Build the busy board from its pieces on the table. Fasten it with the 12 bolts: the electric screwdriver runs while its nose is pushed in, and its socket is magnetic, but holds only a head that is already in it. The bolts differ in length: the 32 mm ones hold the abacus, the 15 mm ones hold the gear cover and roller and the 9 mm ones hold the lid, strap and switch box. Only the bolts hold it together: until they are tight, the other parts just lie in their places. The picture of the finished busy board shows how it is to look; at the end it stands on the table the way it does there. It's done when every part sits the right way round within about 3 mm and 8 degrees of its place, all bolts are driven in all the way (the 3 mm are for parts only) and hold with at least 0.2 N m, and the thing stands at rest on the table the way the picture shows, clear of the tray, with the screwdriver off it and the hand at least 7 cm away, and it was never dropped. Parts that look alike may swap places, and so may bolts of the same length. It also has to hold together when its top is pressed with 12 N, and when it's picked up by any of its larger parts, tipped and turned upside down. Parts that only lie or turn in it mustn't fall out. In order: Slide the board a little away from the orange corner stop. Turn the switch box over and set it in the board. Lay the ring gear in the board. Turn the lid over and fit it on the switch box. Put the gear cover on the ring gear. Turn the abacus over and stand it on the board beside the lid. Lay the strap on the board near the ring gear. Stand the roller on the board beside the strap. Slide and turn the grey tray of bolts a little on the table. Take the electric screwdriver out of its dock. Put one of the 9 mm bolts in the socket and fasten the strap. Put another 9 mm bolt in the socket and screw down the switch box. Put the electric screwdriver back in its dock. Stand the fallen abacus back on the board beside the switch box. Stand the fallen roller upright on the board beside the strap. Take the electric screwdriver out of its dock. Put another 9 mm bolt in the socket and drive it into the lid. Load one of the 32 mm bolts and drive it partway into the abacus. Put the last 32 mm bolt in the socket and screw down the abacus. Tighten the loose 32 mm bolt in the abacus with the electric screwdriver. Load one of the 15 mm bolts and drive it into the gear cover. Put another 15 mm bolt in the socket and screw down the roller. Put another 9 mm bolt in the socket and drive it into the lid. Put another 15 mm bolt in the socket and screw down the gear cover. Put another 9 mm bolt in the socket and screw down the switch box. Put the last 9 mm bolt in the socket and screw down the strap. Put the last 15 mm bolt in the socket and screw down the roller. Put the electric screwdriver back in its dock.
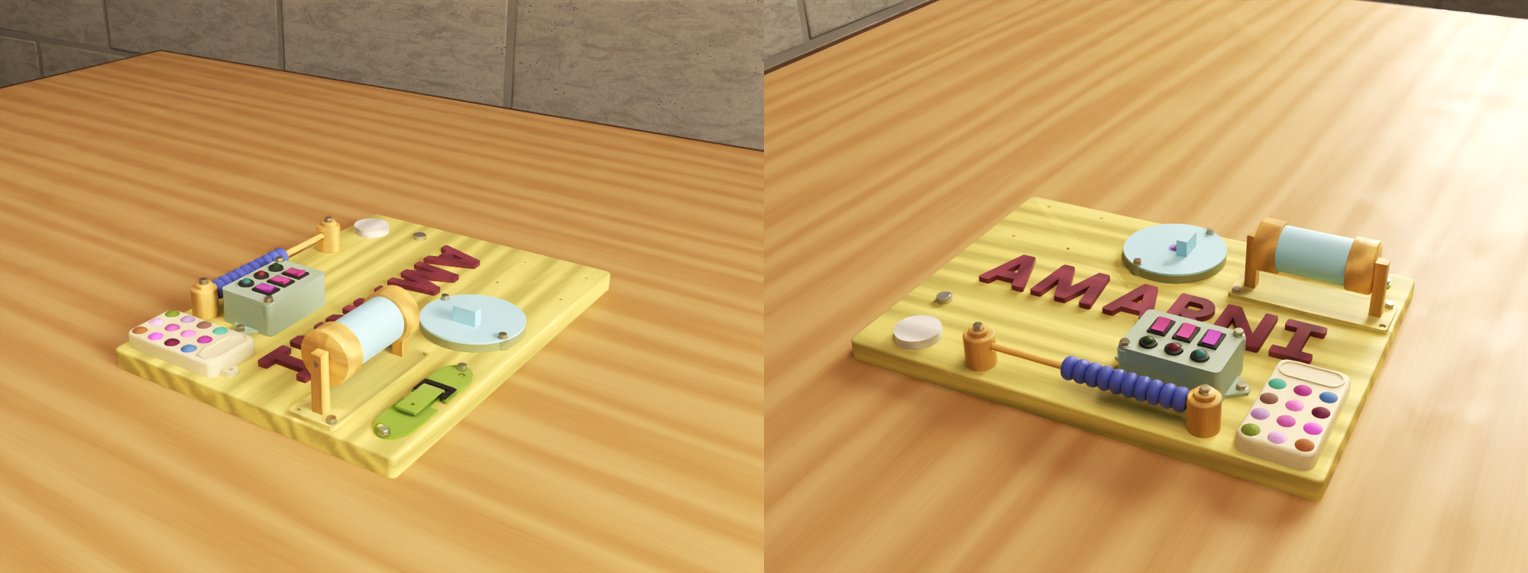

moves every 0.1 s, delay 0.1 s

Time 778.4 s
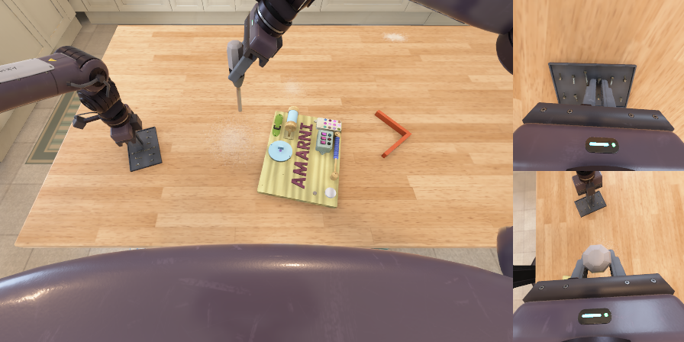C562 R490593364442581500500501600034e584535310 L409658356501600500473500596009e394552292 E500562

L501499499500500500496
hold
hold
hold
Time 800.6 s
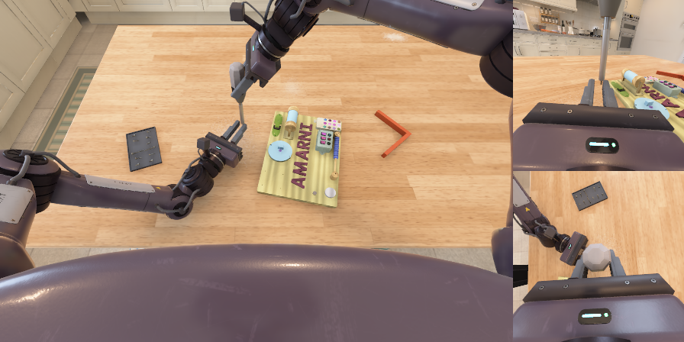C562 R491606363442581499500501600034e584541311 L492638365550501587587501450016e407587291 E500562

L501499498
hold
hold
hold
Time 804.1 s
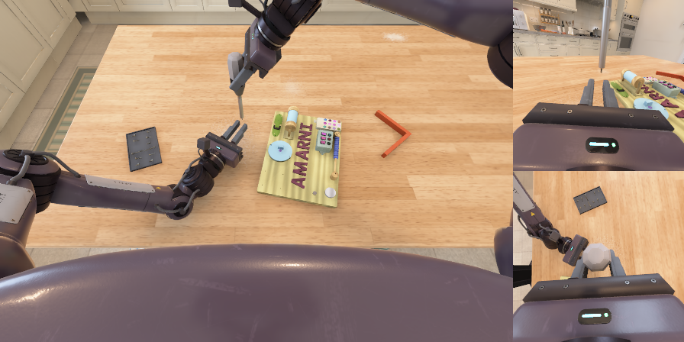C562 R490600363442581499500501600034e584539311 L493638365550501587587501450016e407587291 E500562

hold
hold
hold
hold
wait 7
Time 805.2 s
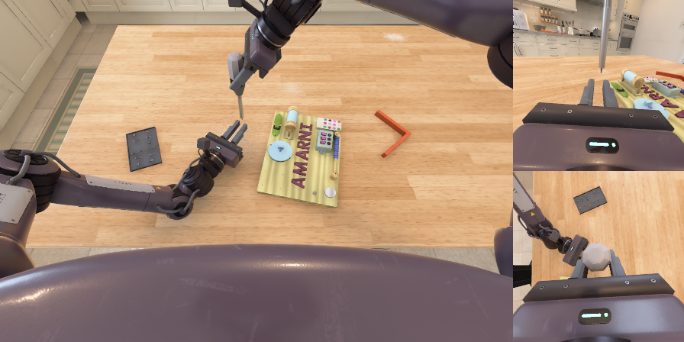C562 R490600363442581499500501600034e584539311 L493638365550501587587501450016e407587291 E500562

hold
hold
hold
hold
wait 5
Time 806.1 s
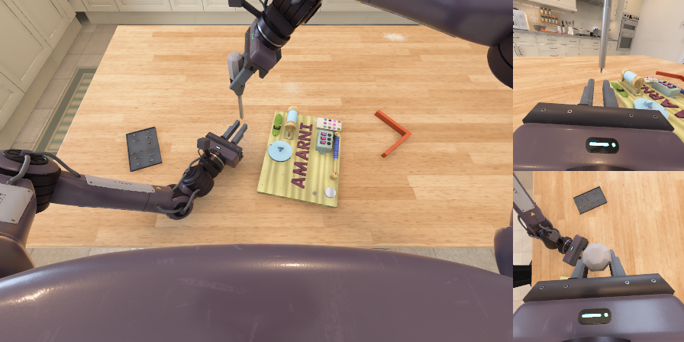C562 R490600363442581499500501600034e584539311 L493638365550501587587501450016e407587291 E500562

hold
hold
hold
hold
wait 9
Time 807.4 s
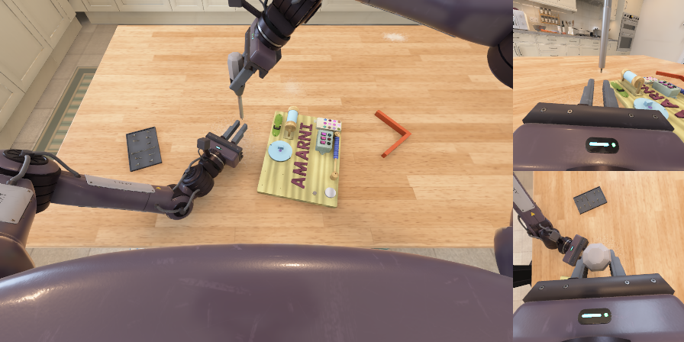C562 R490600363442581499500501600034e584539311 L493638365550501587587501450016e407587291 E500562

hold
hold
hold
hold
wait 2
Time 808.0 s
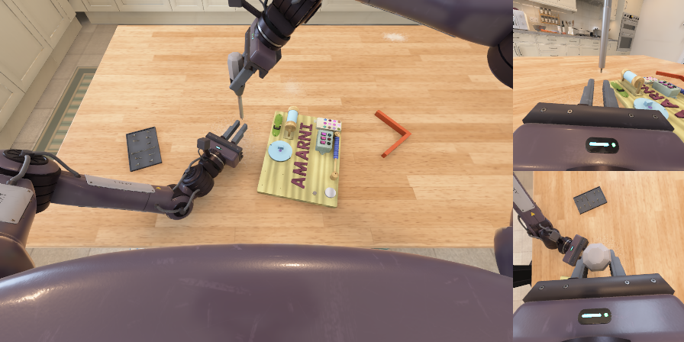C562 R490600363442581499500501600034e584539311 L493638365550501587587501450016e407587291 E500562

hold
hold
hold
hold
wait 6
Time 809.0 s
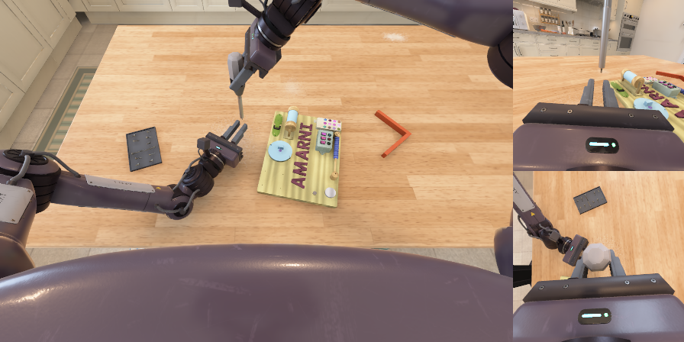C562 R490600363442581499500501600034e584539311 L493638365550501587587501450016e407587291 E500562

hold
hold
hold
hold
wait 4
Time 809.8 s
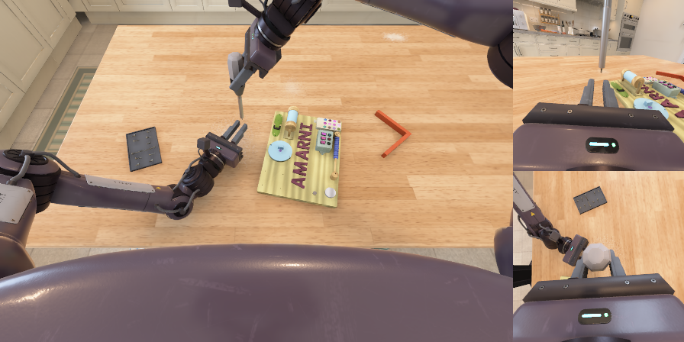C562 R490600363442581499500501600034e584539311 L493638365550501587587501450016e407587291 E500562

hold
hold
hold
hold
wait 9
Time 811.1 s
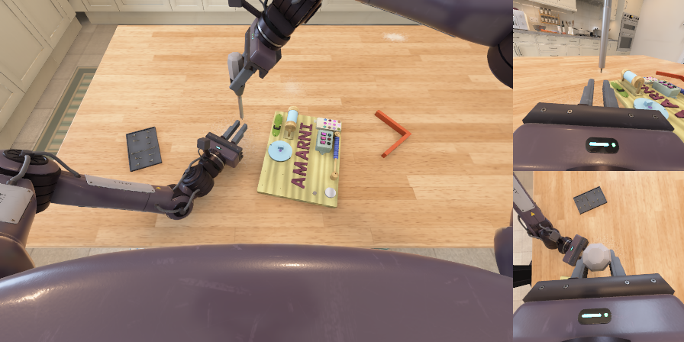C562 R490600363442581499500501600034e584539311 L493638365550501587587501450016e407587291 E500562

hold
hold
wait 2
R502498500 L499499497
R507498503 L496499494500500501500
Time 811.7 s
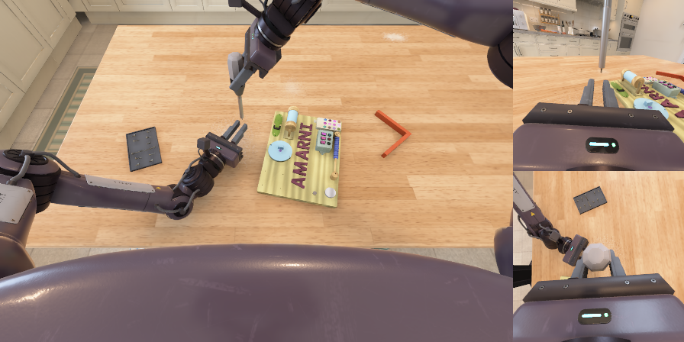C562 R490600363442581499500501600034e584539311 L493638365550501587587501450016e407587291 E500562

R513498507 L490500490498500503500
R521498513500500501500 L481502489495500507500e478486490
R527498518 L473505491491501512503e468478484
R532498523 L465506495487502517500
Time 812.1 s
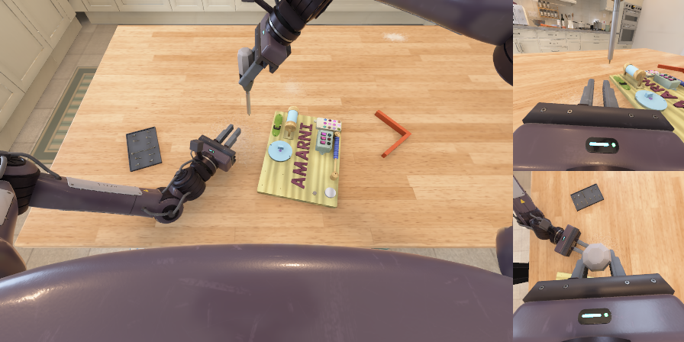C562 R497600368441581499500501600034e586538310 L486639361550509586586505450016e401584288 E500562

R535498525 L458507498484503520500
R536499525500500501500 L456508499482503521496
R534501524 L455509498482504522494e475464476
R530503522 L454509498481506522500
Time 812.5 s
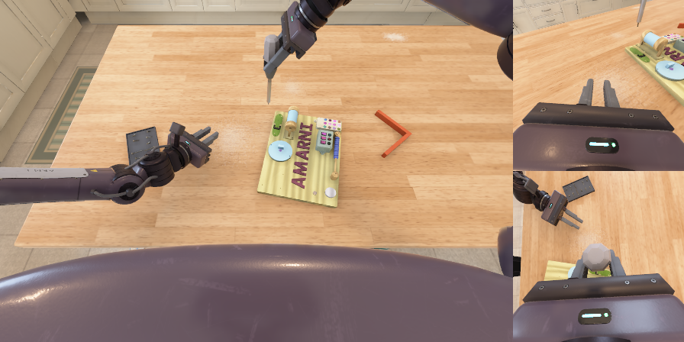C562 R512600380440580499499501600034e586537310 L469643360545544578581517444019e386567279 E500562

R524507517501501500500 L453509498480507522493
R517513510 L452508499480507521500
R510520504 L454509499480508521500
R505523501 L454509499479509520500
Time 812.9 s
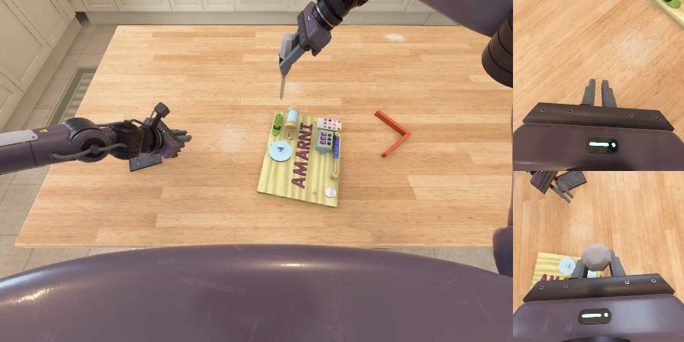C562 R521605387440580500500500600034e582538311 L448647360533576556568523430012e380556272 E500562

R502524499 L453508497478509519500
R501523498 L451506496478510519503
R500519498 L453504496478510517500e524486536
R500514497 L458503497479509515500
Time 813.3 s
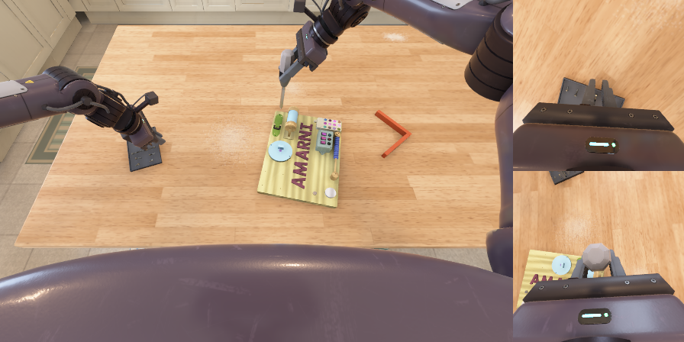C562 R522616387440580500500501600034e582544312 L427651359514596525551514415012e384550280 E500562

R501511496 L466502498483508512500
R502507497 L476501497488506509495
R502501498500500501500 L487499498493504506500
R501499497 L495500498
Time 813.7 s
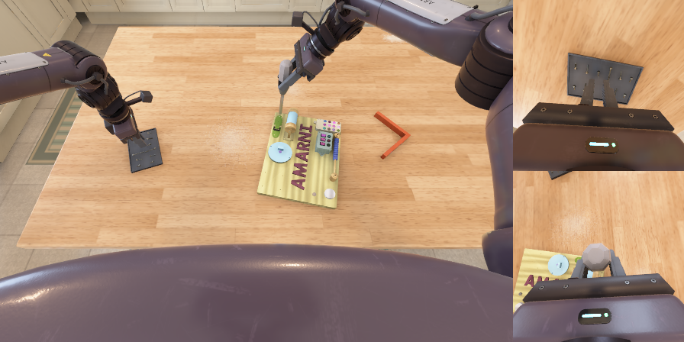C562 R521622387440580500500501600034e581547312 L413654357501600502541501409015e393548291 E500562

L500500499499500501505
hold
hold
hold
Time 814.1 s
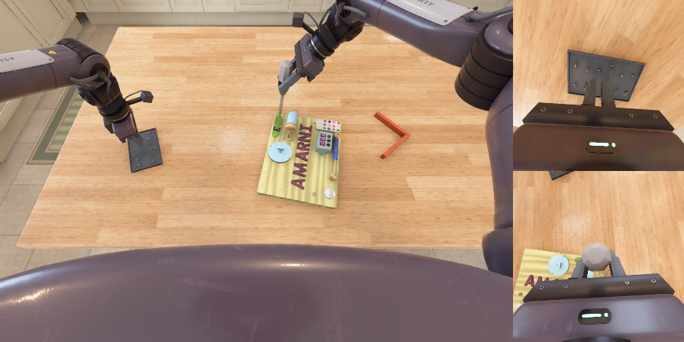C562 R522622387440580500500501600034e581548312 L412654357499600500540500408009e395548293 E500562

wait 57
R501499498
R500501498
R500501498
R500500498
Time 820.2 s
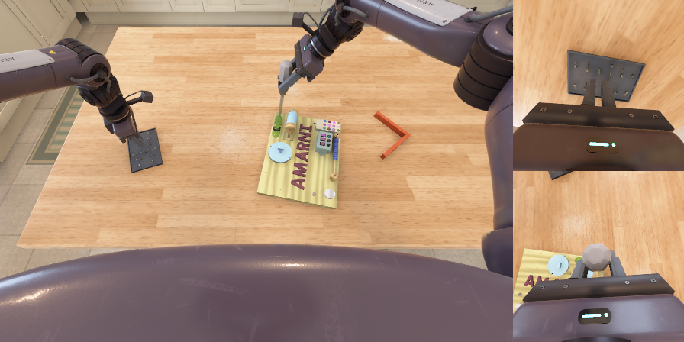C562 R521623387440580500500501600034e581548312 L412654357499600500540500408010e395548293 E500562

R501500498
R501501497
R501501498
hold
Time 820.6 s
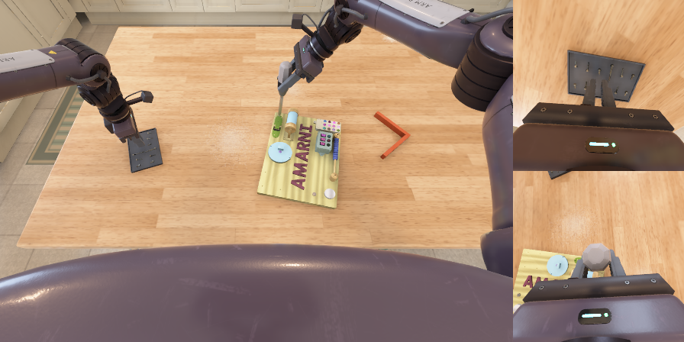C562 R521623387440580500500500600034e581548312 L412654357499600500540500408010e395548293 E500562

R501502498
hold
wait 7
R500499498
R500496498
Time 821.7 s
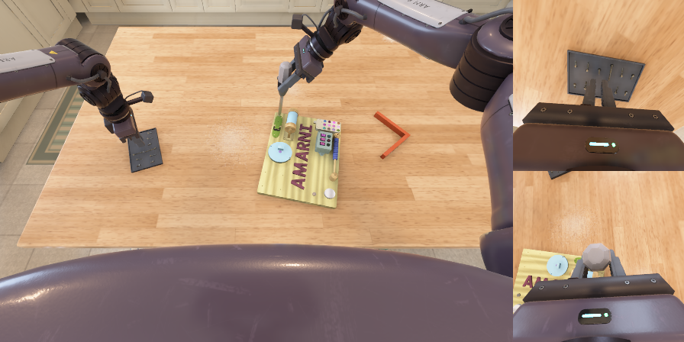C562 R521624387440580500500501600034e580549313 L412654358499600500540500408010e395548294 E500562

R501496498
hold
R502497497
R502499497
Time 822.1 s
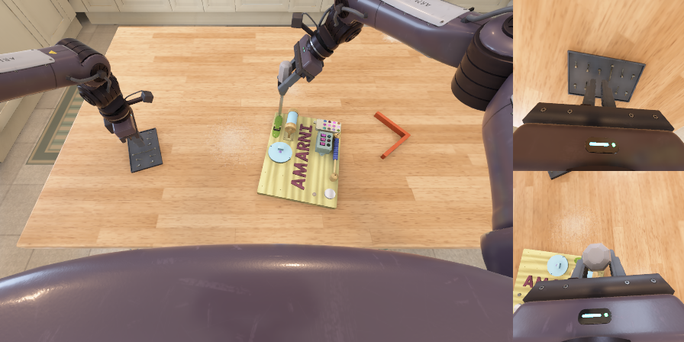C562 R521623387440580500500501600034e581548312 L412654357499600500540500408010e395548293 E500562

R501500497
R501501497
R501501498
hold
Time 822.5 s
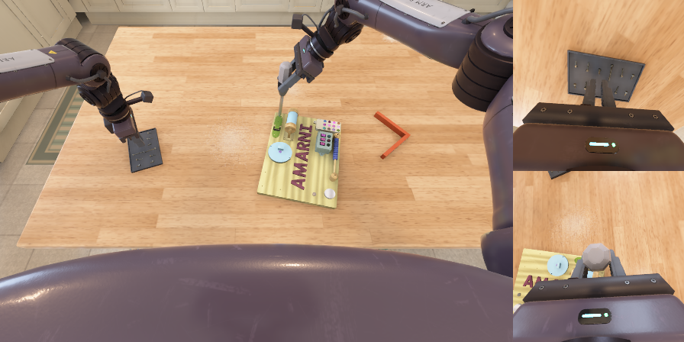C562 R521624387440580500500501600034e581548312 L412654357499600500540500408010e395548293 E500562

R500499498
hold
R501499498
hold
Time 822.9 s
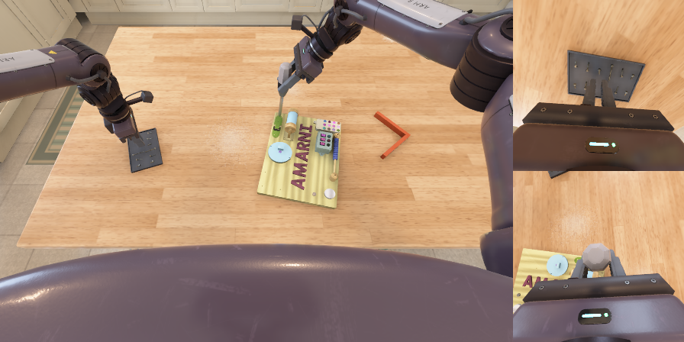C562 R521624387440580499500501600034e580549312 L412654357499600500540500408010e395548293 E500562

hold
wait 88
R501499498
R501502498 L501500499500501500500
R502506498 L502501500
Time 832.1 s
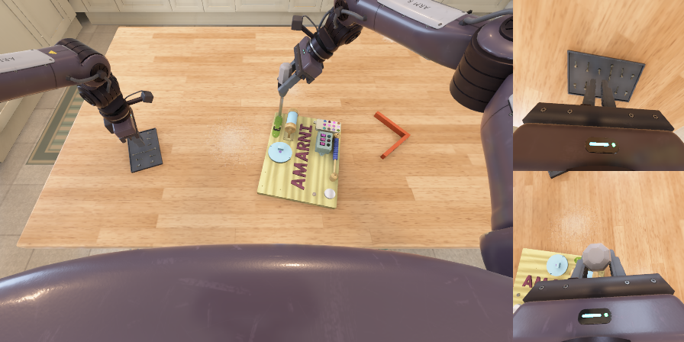C562 R521624387440580499500501600034e580549312 L412654358499600500540500408010e395548293 E500562

R502506498 L503504500500502500500
R502506498 L504506501500502500500
L504506501500502500500
R501505498 L503505501500502500500
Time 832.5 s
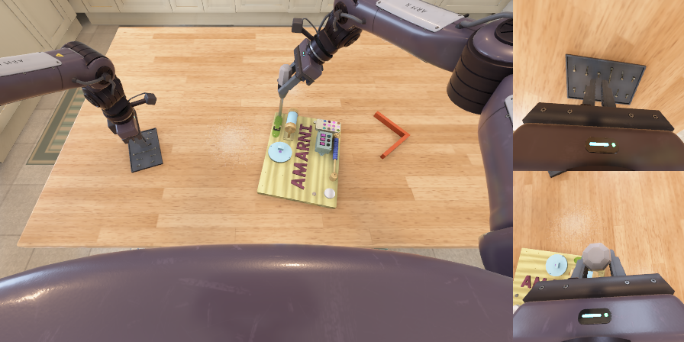C562 R522625387439579500500501600034e580550313 L414656359499600500538500407010e397549295 E500562

L502505500
L502504499
L501502500
R502505498 L501502500501501500497
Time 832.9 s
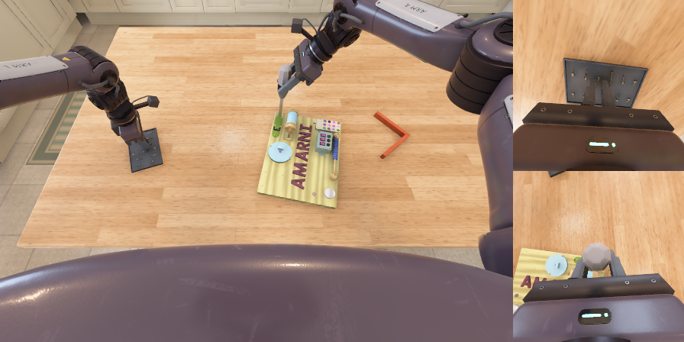C562 R521626387439580500500501600034e580550313 L414659359499600499536500407010e398550296 E500562

hold
L500501498500500500500
L501500499500500500504
hold
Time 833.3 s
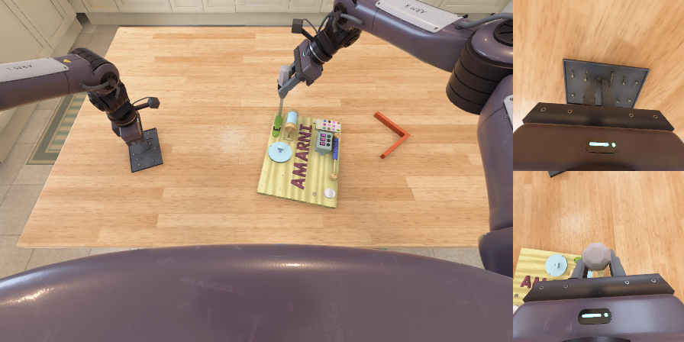C562 R522626387439579500500501600034e580550313 L414659359500600500536500407003e398551296 E500562

hold
hold
hold
hold
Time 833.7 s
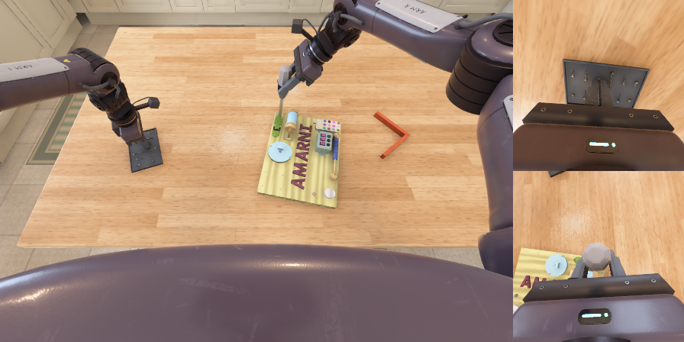C562 R522626387439579500500501600034e580550313 L414659359499600500535500406003e398551296 E500562

hold
R502505497
L502500500
L503500500
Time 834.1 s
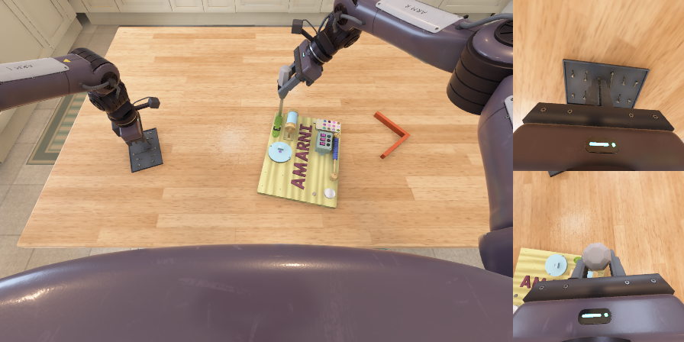C562 R522626387439579500500500600034e580550313 L414659359500600500535500406004e398551296 E500562

hold
L503500500500500500495
R501504498
hold
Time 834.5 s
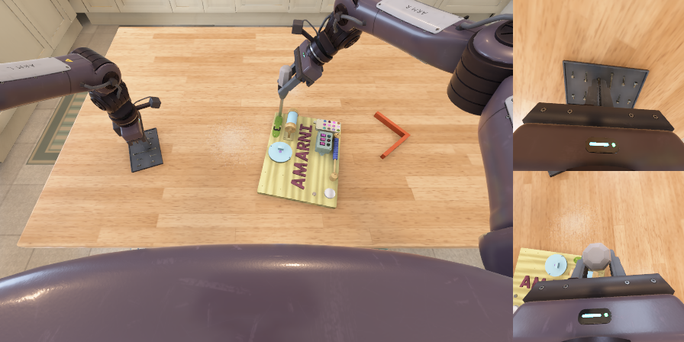C562 R522626387439579500500500600034e581550313 L415659359499600500535500406004e398551297 E500562

hold
R502504498
hold
R502505498
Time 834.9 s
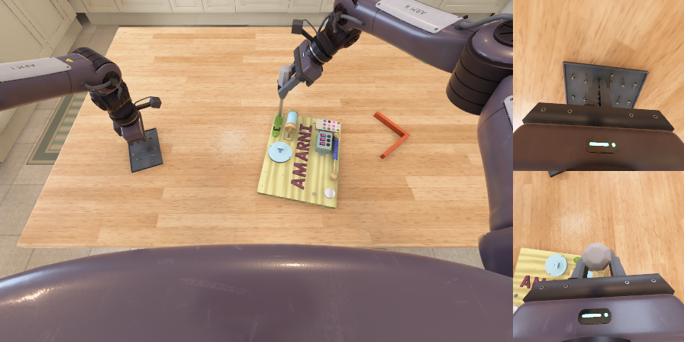C562 R522626387439579500500501600034e580550313 L415659359499600500535500406002e398551297 E500562

hold
R502505498
hold
hold
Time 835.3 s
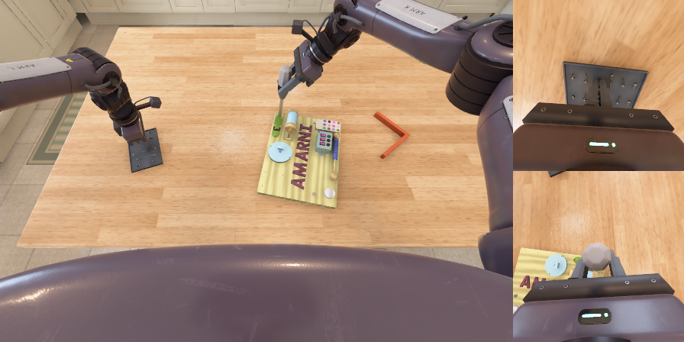C562 R522626387439579500500501600034e580550313 L415659359499600500535500406002e398551297 E500562

hold
R502505497
L501499499
L501497499
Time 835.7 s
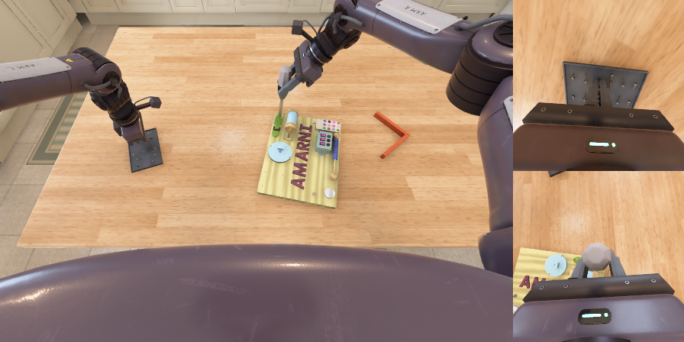C562 R522626387439579500500500600034e580550313 L415659359499600500535500406002e398551297 E500562

R502505498 L501492500
L502487500
L507485501503498498500
L513484501506496496500
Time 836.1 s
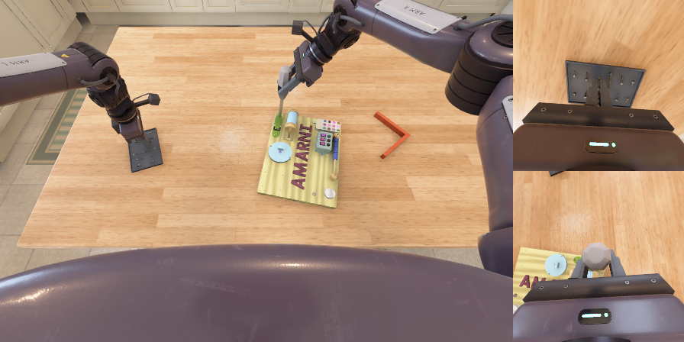C562 R522627387439579499500501600034e580550313 L416656359500600501536501407002e398549296 E500562

L524486501511494492500
L535489501517492489500
L544492502520490485500
L550493503522489482500
